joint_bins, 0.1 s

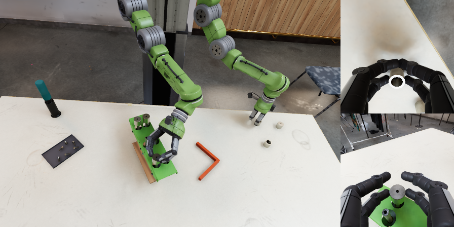R joints -34 39 13 30 96 77 -27, 735 4 950, 75 -46 -47, -52 -85 -1, 17, tips 18 -18 145, 18 14 144, -18 22 146, -18 -22 146. L joints 45 2 32 58 37 -113 -48, 393 509 786, 0 0 -100, -77 64 0, 0, tips 18 8 142, 18 -4 140, -18 -20 146, -18 20 146. Torso joints 761. Base. Camera 1100 17 1591, -66 4 -75, -2 100 7

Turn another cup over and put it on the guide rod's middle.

128 128 128 128 128 128 128 84 128 128 128 128 128 128 128 129 128 128 127 128 128 128 128 128 128 128 128 0 128 128 128 128 128 128 128 128 128 128 128 128 128 128 128 128
